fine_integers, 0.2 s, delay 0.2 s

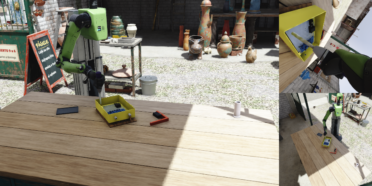R 578 -392 970, 73 -67 -13, 65 74 -14, 0, tips 37 65 102, 19 35 72, 5 34 71, -9 30 67. Base. Camera 2009 -1397 1590, -67 64 -37, 70 71 -3
57847,-39183,97039,5163,16724,-6549,0,3652,6510,10196,1949,3473,7222,540,3391,7127,-887,2965,6669,0,0,0

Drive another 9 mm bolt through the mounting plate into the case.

57979,-40888,103101,5654,16756,-7005,0,3390,7040,9855,2247,4482,5429,546,4282,5622,-1014,4157,5366,-1,0,1
